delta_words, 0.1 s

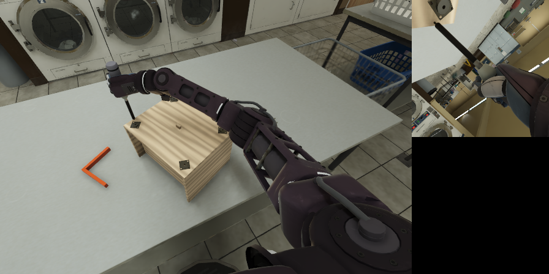R -287 366 518, -65 9 75, -74 16 -66, 0, tips 30 55 86, 16 29 60, 4 28 60, -8 25 57, -18 24 55. Base. Head -26 51. Camera 697, 0 78 62, 100 0 0

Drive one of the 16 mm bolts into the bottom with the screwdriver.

R left 1 away 1 tipaway 0t498504498i502509484m500509488r499510486l499509483 B500500500 E501500
